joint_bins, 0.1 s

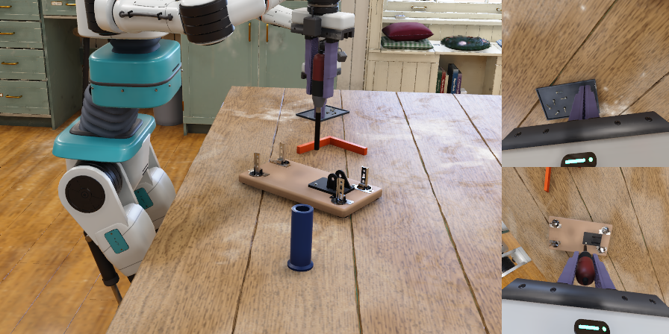R joints 94 43 -78 91 -87 104 -4, 497 -227 247, 1 2 -100, 81 -59 0, 33. L joints 66 54 -78 81 -103 80 166, 504 363 16, 0 1 -100, -66 -75 0, 2. Torso joints 345. Base. Camera 485 -1639 619, -9 93 -36, 100 10 1

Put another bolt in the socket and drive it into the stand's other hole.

129 122 128 132 130 128 150 0 131 129 129 130 131 132 120 0 128 128 128 128
